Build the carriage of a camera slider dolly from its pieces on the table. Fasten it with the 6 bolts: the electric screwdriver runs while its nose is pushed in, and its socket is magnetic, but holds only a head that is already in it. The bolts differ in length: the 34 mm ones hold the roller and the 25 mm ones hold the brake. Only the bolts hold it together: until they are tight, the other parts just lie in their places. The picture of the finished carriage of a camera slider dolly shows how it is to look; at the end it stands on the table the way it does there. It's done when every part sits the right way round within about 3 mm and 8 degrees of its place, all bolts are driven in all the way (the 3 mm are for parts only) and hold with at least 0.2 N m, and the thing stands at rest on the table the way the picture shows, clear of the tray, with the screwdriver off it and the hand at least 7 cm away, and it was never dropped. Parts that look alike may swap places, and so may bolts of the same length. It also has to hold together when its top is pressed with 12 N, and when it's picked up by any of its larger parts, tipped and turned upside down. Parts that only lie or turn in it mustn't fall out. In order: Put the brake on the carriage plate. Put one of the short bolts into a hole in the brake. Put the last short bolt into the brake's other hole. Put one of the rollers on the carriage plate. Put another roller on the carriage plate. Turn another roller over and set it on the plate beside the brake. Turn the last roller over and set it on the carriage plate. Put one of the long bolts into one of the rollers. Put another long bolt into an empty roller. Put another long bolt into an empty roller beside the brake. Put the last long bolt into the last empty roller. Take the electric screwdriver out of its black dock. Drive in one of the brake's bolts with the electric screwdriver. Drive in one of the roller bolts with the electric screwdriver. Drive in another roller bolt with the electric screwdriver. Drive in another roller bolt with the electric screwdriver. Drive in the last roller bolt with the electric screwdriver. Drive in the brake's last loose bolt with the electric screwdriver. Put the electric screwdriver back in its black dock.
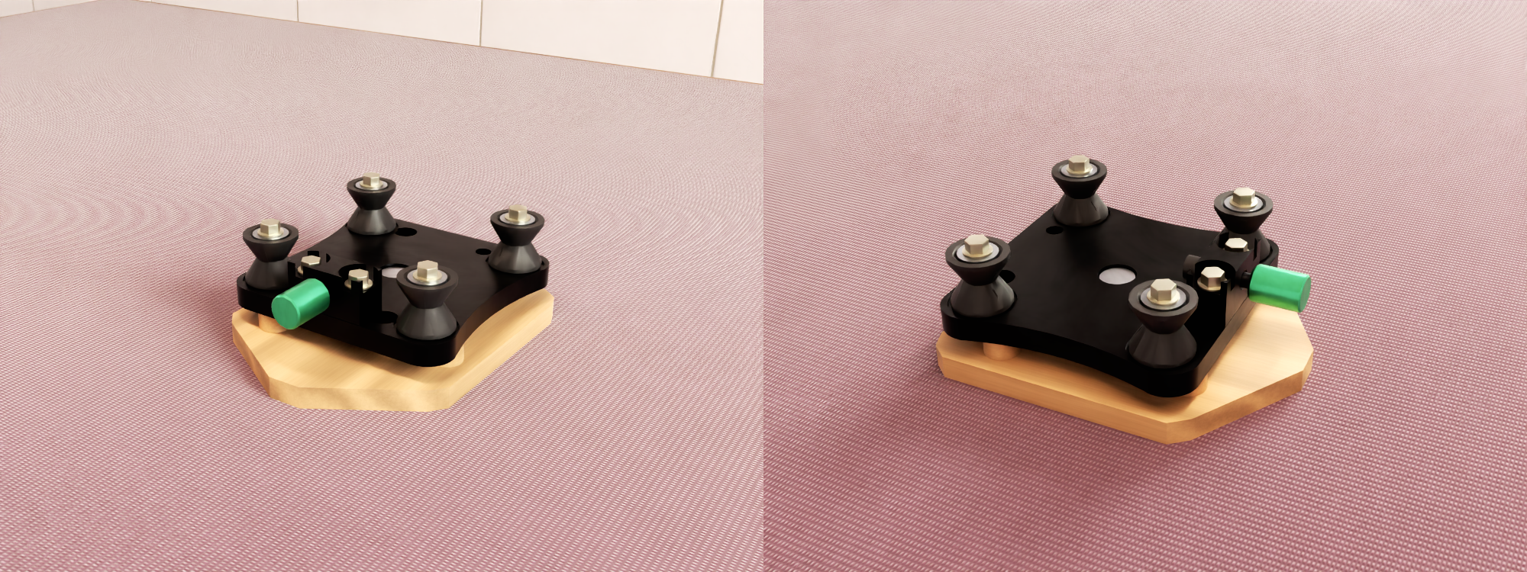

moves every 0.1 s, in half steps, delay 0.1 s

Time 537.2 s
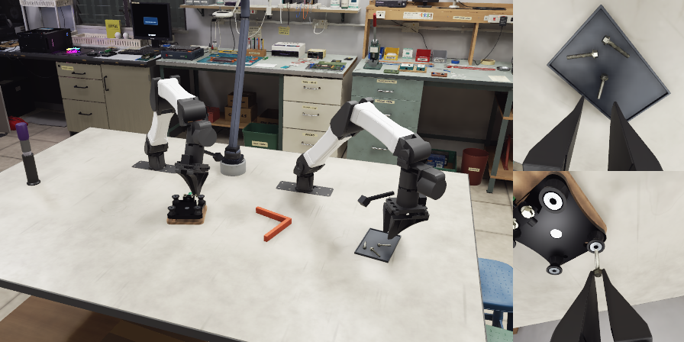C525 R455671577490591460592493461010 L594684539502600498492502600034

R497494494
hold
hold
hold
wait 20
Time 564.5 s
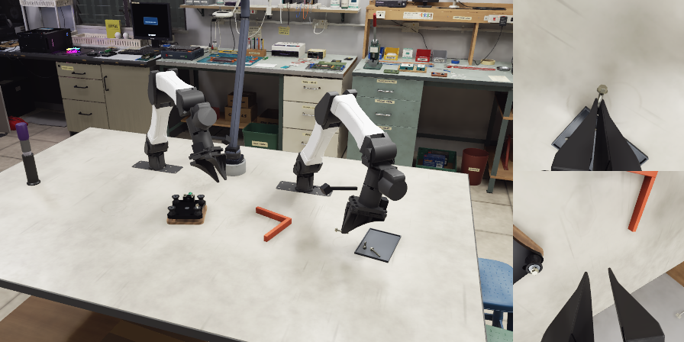C525 R478656578537581454585451483023 L558679536478597490502511599004

R571448517478464471500 L349438525490510541500
R559502507490474482500 L349438532490510541500
R543532502498482492500 L346442541494510541500
R532542500 L344444552496512542500
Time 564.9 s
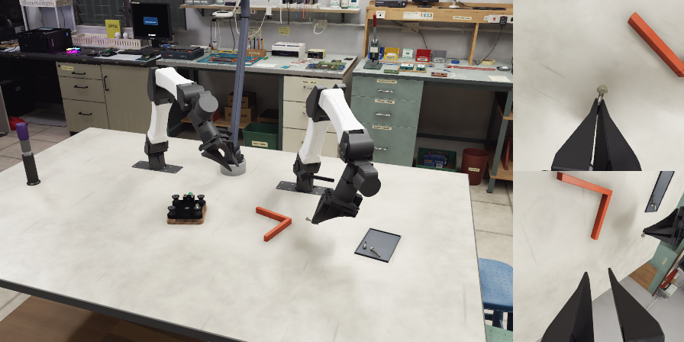C525 R486648580554570453579439500023 L538674541462592490507514599004

R524542498503490499500 L348444561498512543500
L355444573501512545500
L364442580504512544500
L373440585507514544500
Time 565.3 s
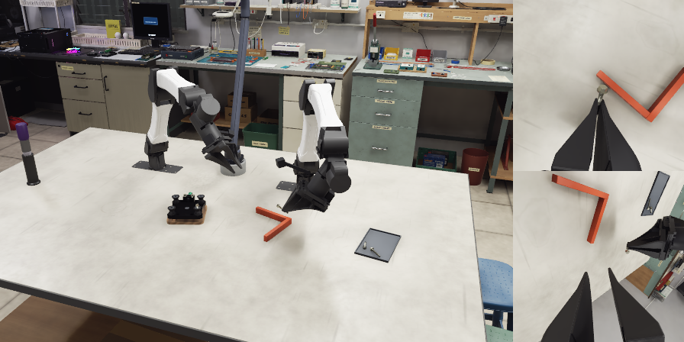C525 R488650579556569454578438502023 L519669549448585495513514598004

L381442592508514542500
L390446600510516538500
L406456600510514534500
L424464590510514527500
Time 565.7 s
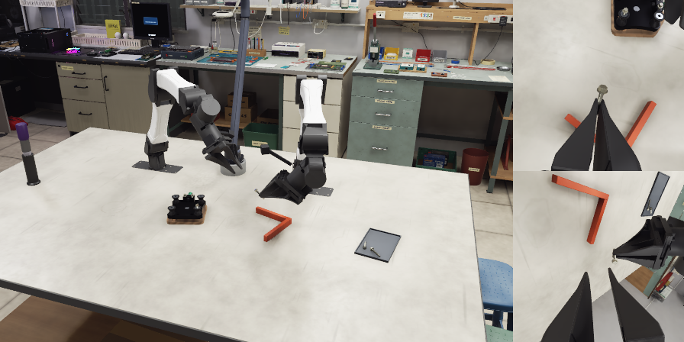C525 R488650579556569454578438502023 L501664564434575505521511597004

L446472568507510520500
L464480546503506515500
L479484527
L486488515499500509500
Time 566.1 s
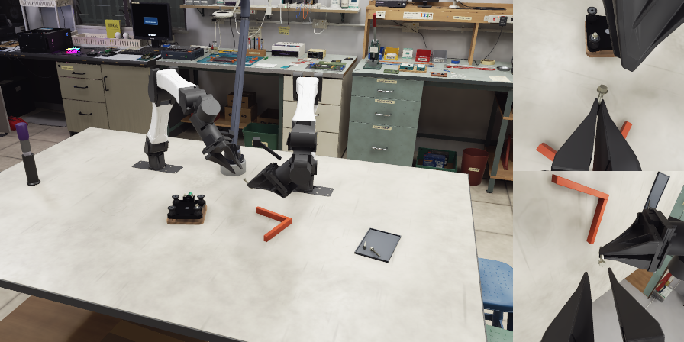C525 R488650579556569454578438502023 L493661574429570513526509596004

hold
hold
hold
L492488505
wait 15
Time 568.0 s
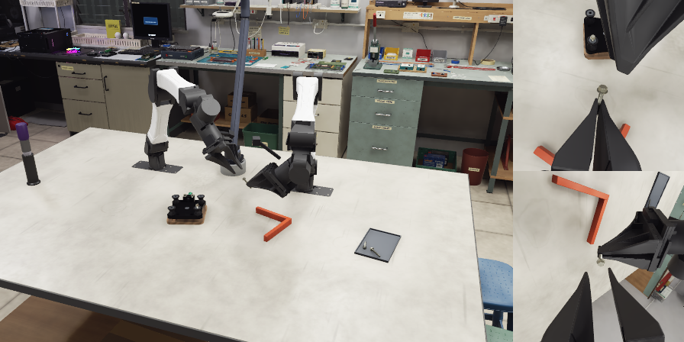C525 R488650579556569454578438502023 L493661575429569513526509596004

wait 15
R511524502
R517514491499498497500
R522506483496502495500
R527508474
R530516469495504497500
R533524468
R534528469
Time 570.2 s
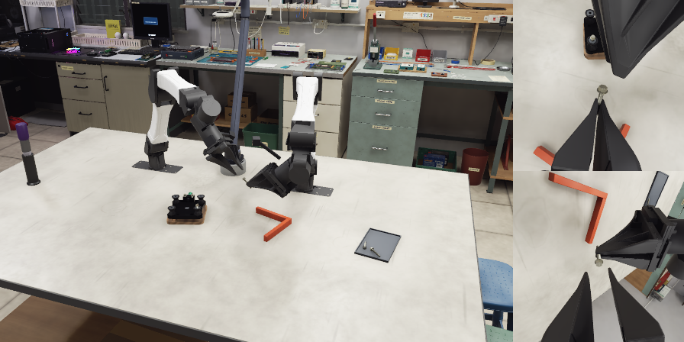C525 R490650578557568454578437502023 L493661575429569513526509596004

R531526474
R530522476
R527514479
R523508481
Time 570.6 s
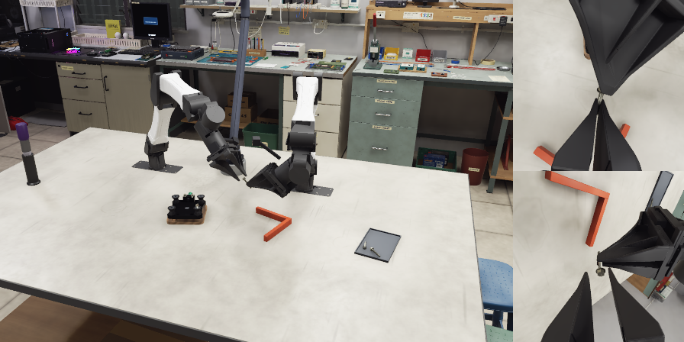C525 R492655576556569454578438502023 L493661575429569513526509596004

hold
R518502485497502498494
hold
R516502489497502498494
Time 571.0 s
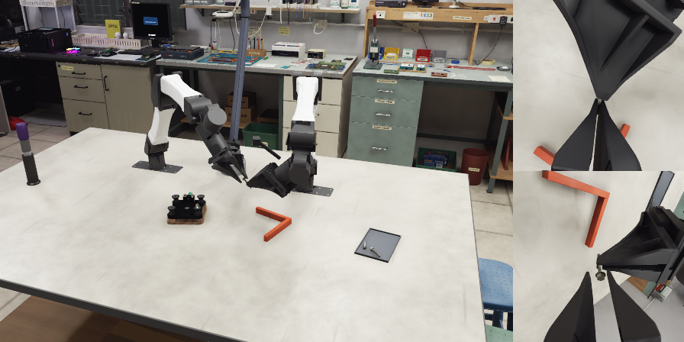C525 R493656575556568453578437502017 L493661575429569513526509596004

hold
R512506491498502499496
hold
hold
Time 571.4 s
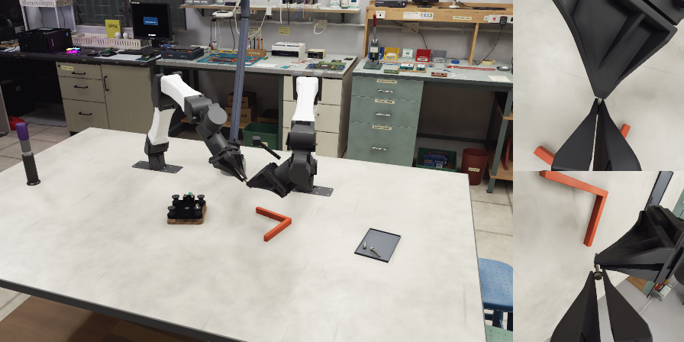C525 R493655575556568453578437502010 L493661575429569513526509596004

hold
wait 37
L494488506501500505514
hold
hold
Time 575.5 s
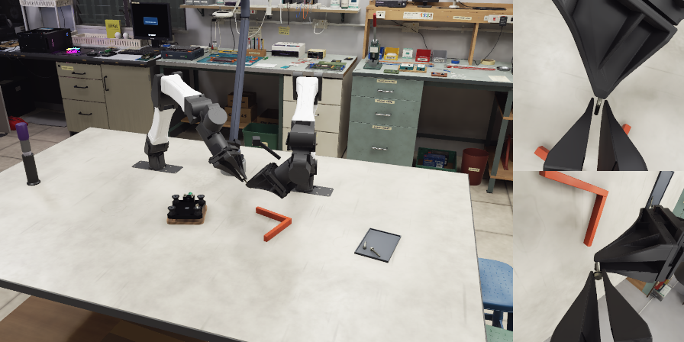C525 R493655575556568452578437502010 L493661575429569513526510596018

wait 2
R508500495 L501486505498504503500
R503494499498500499500 L511482504497506501500
R495488509499498502500 L523484504492510498500
R488486516498494503500 L534486497488514493500
R472486523494486510500 L552488479478518490500
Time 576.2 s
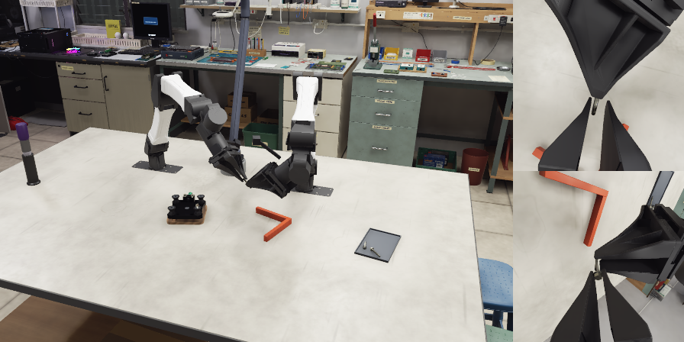C525 R493655575556568452578437502010 L494661576429569514527509596018

R456490527489476519500 L568496463470522484516
R432494532483464529500 L585504443460524481500
R413500533479452539500 L599512426453528477500
R398518519477442547500 L611524414451530473500
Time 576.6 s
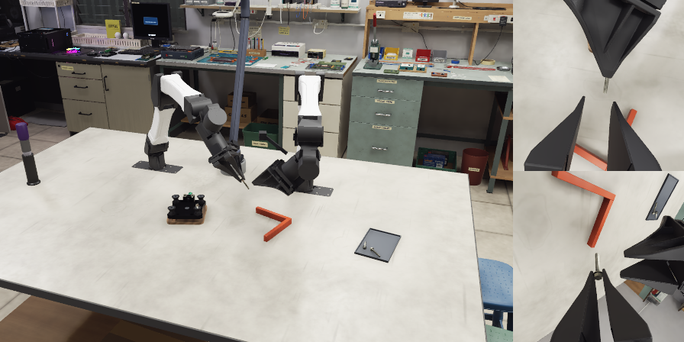C525 R491656576555570454581442509010 L500658571432572509533519593034

R388540506478436552500 L620534406448534470500
R385550502479430555500 L630544402449534465500
R386546500481424556500 L637550405450536463500
R388540501482418554500 L644552409453536461500
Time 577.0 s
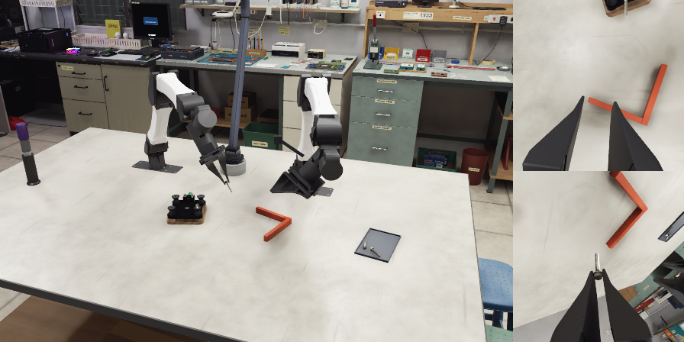C525 R477660576550576459586461532010 L515660557440580497544536582034

R388534501483414553500 L647552415458536461500
R385536502487412550500 L650550423462536459500
R381536504489410549500 L652548434466536459500
R384532504491410546500 L658546445470536457500
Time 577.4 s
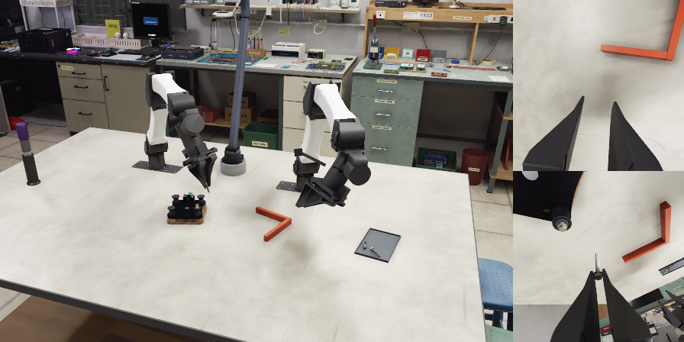C525 R462663576543583466577486562010 L534665544452587486559544568034

R392526502493410540500 L665544453473536456500
R404518501494416534500 L667544464477534456500
R415516499495424527500 L669544474481534457500
R428526504499438521500 L668544478483530458500
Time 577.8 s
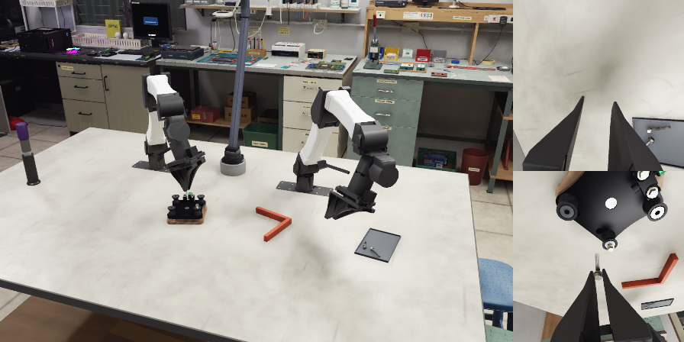C525 R447666575536590475552503585010 L555670535466591478574541553034

R442540512505452515500 L664544478485528459500
R459552511508466510500 L649548476486522464500
R474562513 L630554472490516469500
R485560514511486504500 L597566481496512479500
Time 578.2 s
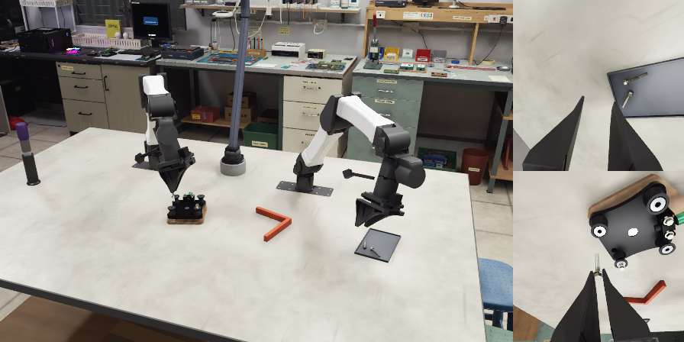C525 R438668575533592481531509595010 L576674533479594474585531543034

R494550510 L564574494503508488500
R498538503 L536568502
L519556507506504497500
R500524496503496499500
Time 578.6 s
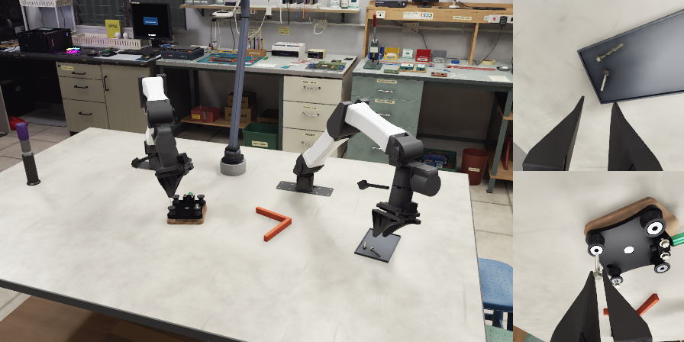C525 R435673577531594486527506596010 L587681531485595473588526540034

R500520496
hold
hold
L508528507505502499500
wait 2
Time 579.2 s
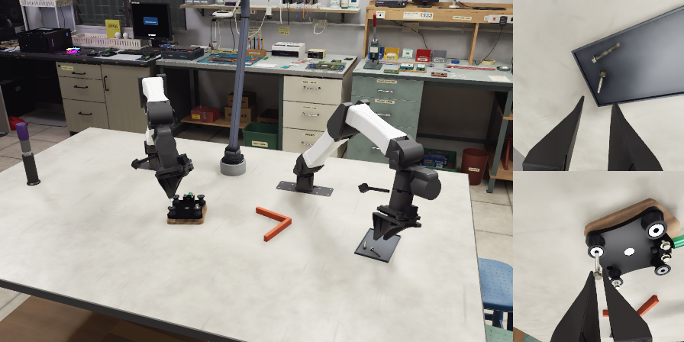C525 R435673577531594486526506596010 L587683531485595473588525539034

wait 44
R501518498
R502508497499496497500
R505496496498494496500
R506494494496492495500
R506492494
